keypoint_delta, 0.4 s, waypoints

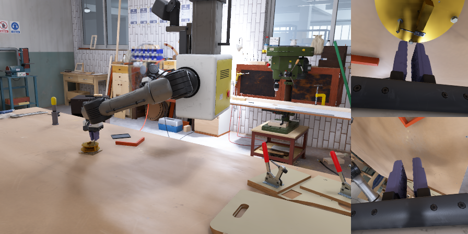R -178 292 1917, -17 80 -57, 62 54 57, 14. L -439 489 1630, 6 99 12, -96 2 28, 11. Base. Camera 557, 0 22 98, 100 -1 0

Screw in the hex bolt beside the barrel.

R500500500 L501498499494499504503499502 B500500500
